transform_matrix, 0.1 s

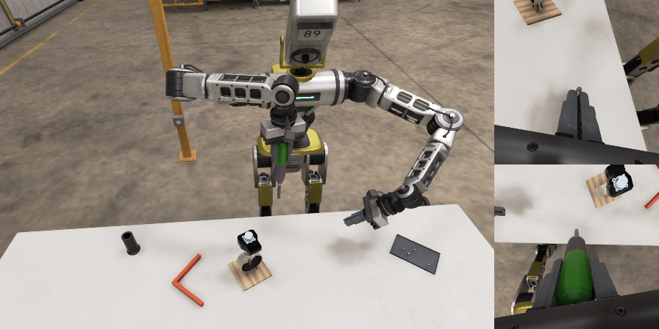R 376 -112 405, 1 0 -100, 26 -97 0, 30. L 407 130 130, -13 -71 -69, -97 24 -7, 2. Base. Camera 1019 -227 944, -76 2 -65, 5 100 -3
right matrix: 0.966 0.258 0.012 0.376 0.258 -0.966 0.000 -0.112 0.011 0.003 -1.000 0.405; gripper: 0.030
left matrix: -0.214 -0.969 -0.125 0.407 -0.659 0.238 -0.714 0.130 0.722 -0.070 -0.689 0.130; gripper: 0.002
base: 0.000 0.000 0.000

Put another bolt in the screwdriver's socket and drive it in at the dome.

right matrix: 0.966 0.258 0.012 0.376 0.258 -0.966 0.000 -0.111 0.012 0.003 -1.000 0.407; gripper: 0.001
left matrix: -0.167 -0.976 -0.141 0.402 -0.533 0.210 -0.820 0.083 0.829 -0.062 -0.555 0.148; gripper: 0.000
